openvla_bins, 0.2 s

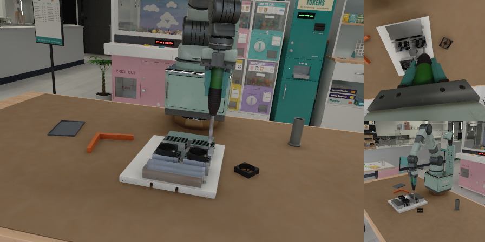R 96 -84 847, -7 94 33, 98 13 -17, 37. Camera 428, 7 -94 -33

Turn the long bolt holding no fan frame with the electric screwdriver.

128 129 128 129 119 125 0
